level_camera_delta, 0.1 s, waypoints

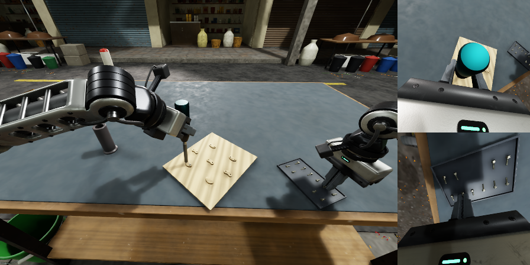R 360 364 243, 1 100 0, -28 1 96, 2. L -36 236 328, 44 71 56, 79 0 -61, 35. Base. Camera 379, 0 61 80, 100 0 0

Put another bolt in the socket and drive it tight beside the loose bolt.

R500494500500500500502 L500502500500499500465 B500500500
